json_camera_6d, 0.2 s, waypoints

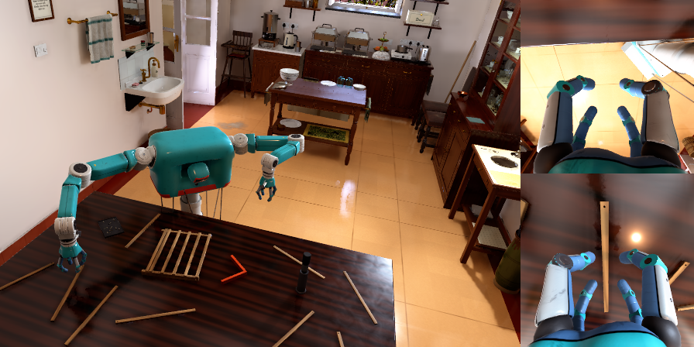R -794 394 1676, -8 87 48, 71 39 -59, 50, tips 0 -32 123, 32 0 123, 0 32 123, -32 0 123. L 31 123 2112, -8 87 49, -89 16 -43, 49, tips 0 32 123, 31 0 123, 0 -31 123, -31 0 123. Base. Camera 2069, 8 -87 -49
{"right": {"position": [-0.794, 0.394, 1.676], "rotation": [0.704, -0.297, 0.646, 0.707, 0.390, -0.590], "gripper": 0.050, "thumb": [0.000, -0.032, 0.123], "index": [0.032, 0.000, 0.123], "middle": [0.000, 0.032, 0.123], "ring": [-0.032, 0.000, 0.123]}, "left": {"position": [0.031, 0.123, 2.112], "rotation": [0.456, 0.469, -0.757, -0.887, 0.163, -0.433], "gripper": 0.049, "thumb": [0.000, 0.032, 0.123], "index": [0.031, 0.000, 0.123], "middle": [0.000, -0.031, 0.123], "ring": [-0.031, 0.000, 0.123]}, "base": [0.000, 0.000, 0.000]}

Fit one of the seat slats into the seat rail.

{"right": {"position": [-0.799, 0.422, 1.695], "rotation": [0.698, -0.300, 0.651, 0.712, 0.389, -0.585], "gripper": 0.050, "thumb": [0.000, -0.031, 0.123], "index": [0.032, 0.000, 0.123], "middle": [0.000, 0.032, 0.123], "ring": [-0.032, 0.000, 0.123]}, "left": {"position": [0.031, 0.123, 2.112], "rotation": [0.456, 0.469, -0.756, -0.887, 0.164, -0.432], "gripper": 0.049, "thumb": [0.000, 0.032, 0.123], "index": [0.032, 0.000, 0.123], "middle": [0.000, -0.031, 0.123], "ring": [-0.031, 0.000, 0.123]}, "base": [0.000, 0.000, 0.000]}
